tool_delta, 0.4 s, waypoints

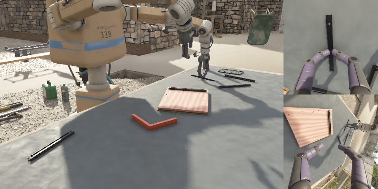R 194 173 1054, 26 71 65, 26 -70 66, 40, tips 0 -28 146, 0 28 146. L 386 420 1578, 0 100 0, 78 0 63, 3, tips 0 11 146, 0 -9 145. Base. Camera 1196, 0 33 95, 100 0 0

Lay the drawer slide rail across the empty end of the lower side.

R500500500500500500499t500500500i500500500 L496489459500500496497t500493498i500508496 B500500500
